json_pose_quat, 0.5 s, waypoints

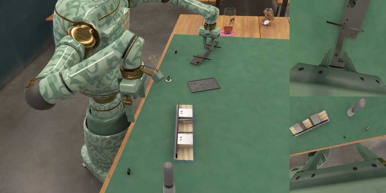R 364 -438 298, 0 0 -100, 0 -100 0, 110. L 516 433 48, 0 0 -100, -96 29 0, 35. Base. Camera 616 -1056 856, -27 74 -62, 96 27 -9
{"right": {"position": [0.364, -0.438, 0.298], "rotation": [0.000, 1.000, 0.002, -0.001], "gripper": 0.110}, "left": {"position": [0.516, 0.433, 0.048], "rotation": [0.001, -0.595, 0.804, 0.000], "gripper": 0.035}, "base": [0.000, 0.000, 0.000]}

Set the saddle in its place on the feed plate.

{"left": {"position": [0.516, 0.436, 0.039], "rotation": [0.000, -0.595, 0.803, 0.005]}}
